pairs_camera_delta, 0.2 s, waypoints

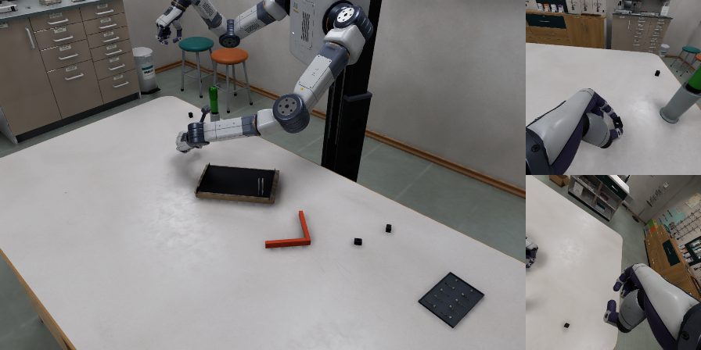R -364 -516 1585, 0 81 59, -84 32 -44, 9, tips 17 30 106, 18 65 108, 6 44 74, -10 40 66, -21 39 59. L -258 -115 1546, 24 28 93, 93 21 -30, 8, tips 15 -31 124, 15 -61 125, 7 -45 63, -10 -43 56, -22 -42 51. Base. Camera 856, 0 -81 -59

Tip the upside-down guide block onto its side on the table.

R: position x=+1 y=+0 z=-1 rotation rx=+0.0 ry=+0.8 rz=+0.4 grip=+1 thumb thumb_x=+1 thumb_y=+0 thumb_z=+1 index index_x=+0 index_y=+1 index_z=+0 middle middle_x=+0 middle_y=+0 middle_z=+0 ring ring_x=+0 ring_y=+1 ring_z=+0 little little_x=+0 little_y=-1 little_z=+0 | L: position x=+0 y=+11 z=+8 rotation rx=-0.2 ry=-0.1 rz=+0.1 grip=-8 thumb thumb_x=+1 thumb_y=-11 thumb_z=-3 index index_x=+1 index_y=+10 index_z=-3 middle middle_x=+0 middle_y=+0 middle_z=+0 ring ring_x=+0 ring_y=+0 ring_z=+0 little little_x=+1 little_y=+1 little_z=+1 | base forward=+0 left=+1 turn_left=+0.0
